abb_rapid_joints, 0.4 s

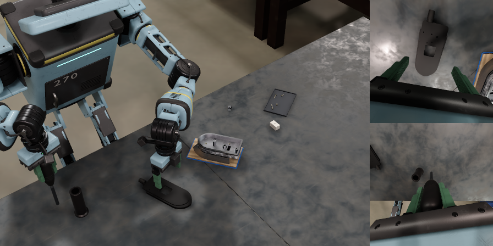R joints 123 52 -78 98 96 -106 34, 515 -301 1042, 0 0 -100, 23 -97 0, 35. L joints 99 10 -69 67 67 -98 72, 595 59 856, 0 -1 -100, -35 94 -1, 100. Torso joints 401. Base. Camera 1578 -504 2164, -61 40 -69, 58 81 -4
T_ROB_R: MoveAbsJ [123.2,51.9,-77.9,97.8,96.0,-105.9,33.8], vmax, fine, tool0;
T_ROB_R: g_MoveTo 35.0;
T_ROB_L: MoveAbsJ [98.6,10.3,-69.4,66.9,66.5,-97.6,71.9], vmax, fine, tool0;
T_ROB_L: g_MoveTo 99.9;
Set_torso [400.5];
Set_base [0.0,0.0,0.0];

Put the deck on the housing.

T_ROB_R: MoveAbsJ [123.4,51.7,-77.9,97.8,96.1,-106.0,34.0], vmax, fine, tool0;
T_ROB_R: g_MoveTo 0.0;
T_ROB_L: MoveAbsJ [98.5,10.5,-69.4,67.1,66.6,-97.6,71.9], vmax, fine, tool0;
Set_base [0.1,-9.6,0.0];
